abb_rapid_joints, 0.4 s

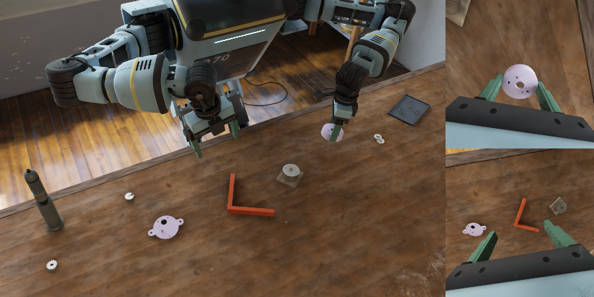R joints 136 55 -93 115 107 -85 59, 457 -213 974, 1 19 -98, -3 98 19, 98. L joints 118 56 -99 123 -96 75 -59, 427 217 817, 1 -10 -99, -80 60 -7, 68. Torso joints 359. Base. Camera 1136 -537 1727, -62 31 -72, 44 90 1
T_ROB_R: MoveAbsJ [135.7,54.5,-92.8,115.4,107.0,-85.2,59.4], vmax, fine, tool0;
T_ROB_R: g_MoveTo 98.0;
T_ROB_L: MoveAbsJ [117.9,55.5,-99.4,123.2,-96.0,75.4,-59.2], vmax, fine, tool0;
T_ROB_L: g_MoveTo 67.5;
Set_torso [359.1];
Set_base [0.0,0.0,0.0];

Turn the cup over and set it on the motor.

T_ROB_R: MoveAbsJ [127.6,58.3,-88.6,114.7,111.1,-71.8,50.5], vmax, fine, tool0;
T_ROB_R: g_MoveTo 91.9;
T_ROB_L: MoveAbsJ [114.5,57.5,-93.3,121.2,-88.0,64.0,-69.4], vmax, fine, tool0;
T_ROB_L: g_MoveTo 57.6;
